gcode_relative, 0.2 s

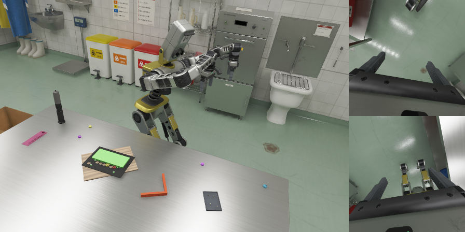R 340 30 323, 0 0 -100, 0 -100 0, 110. L 390 289 341, 0 0 -100, -50 86 0, 110. Base. Camera 945 -1299 986, -45 72 -53, 82 57 9

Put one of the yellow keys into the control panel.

T1 G91 G1 X-0.3 Y-0.8 Z0.0
M100 (base) 60.7 0.0 -0.1
